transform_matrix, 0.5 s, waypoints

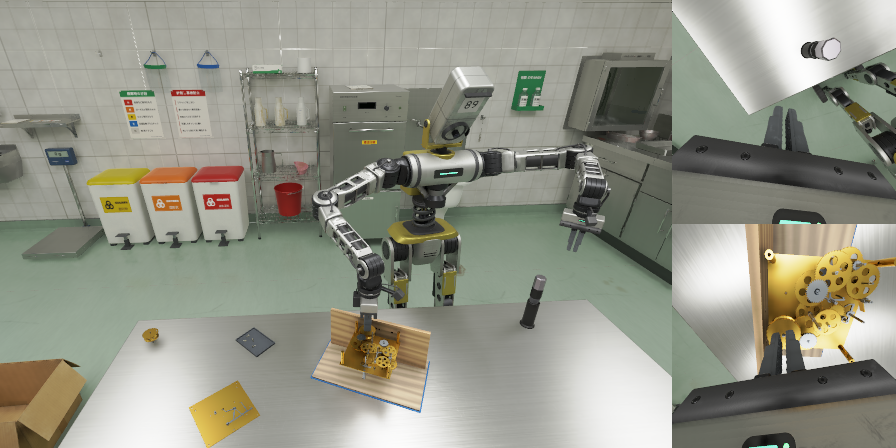R 454 -424 908, 0 0 -100, 94 -33 0, 7. L 430 298 1055, -1 -1 -100, -77 -64 1, 7. Base. Camera 1222 -718 1650, -87 22 -44, 25 97 0
right matrix: 0.330 0.944 -0.002 0.454 0.944 -0.330 -0.005 -0.424 -0.005 0.000 -1.000 0.908; gripper: 0.007
left matrix: 0.643 -0.765 -0.005 0.430 -0.766 -0.643 -0.005 0.298 0.001 0.007 -1.000 1.055; gripper: 0.007
base: 0.000 0.000 0.000

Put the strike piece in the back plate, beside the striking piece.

right matrix: 0.330 0.944 -0.002 0.453 0.944 -0.330 -0.004 -0.425 -0.005 0.000 -1.000 0.965; gripper: 0.045
left matrix: 0.643 -0.765 -0.005 0.430 -0.765 -0.643 -0.005 0.298 0.001 0.007 -1.000 1.055; gripper: 0.008
